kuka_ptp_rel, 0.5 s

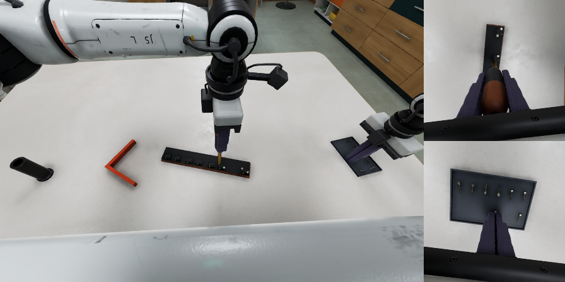R joints 26 81 -40 94 -99 77 89, 382 -515 15, 0 0 -100, -98 -18 0, 1. L joints 98 7 -92 97 -82 88 0, 378 -40 168, 0 0 -100, -100 0 0, 32. Torso joints 325. Base. Camera 141 -3 522, 56 -3 -83, -5 -100 0

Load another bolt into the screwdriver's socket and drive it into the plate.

R: PTP_REL {A1 0.91, A2 1.21, A3 0.79, A4 1.34, A5 1.01, A6 1.73, A7 -0.07}
R: GRIP(0.0)
L: PTP_REL {A1 0.01, A2 0.09, A3 0.01, A4 0.14, A5 -0.01, A6 -0.03, A7 0.05}
L: GRIP(22.1)
